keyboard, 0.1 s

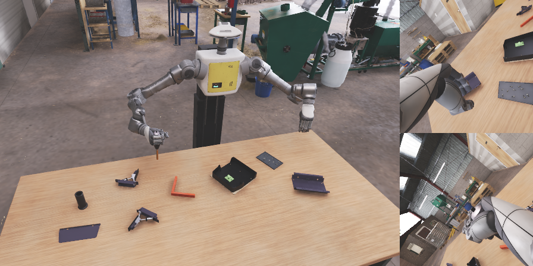R -128 811 1089, 100 -1 -6, -6 0 -100, 0, tips 22 61 117, 21 38 77, 6 37 77, -10 33 70. L 642 875 1297, 0 100 0, 14 0 99, 22, tips 15 -32 134, 25 -70 135, 7 -70 135, -12 -70 132. Base. Camera 1892, 2 58 81, 100 -4 0

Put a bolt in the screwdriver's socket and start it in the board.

B -3 15 0.0
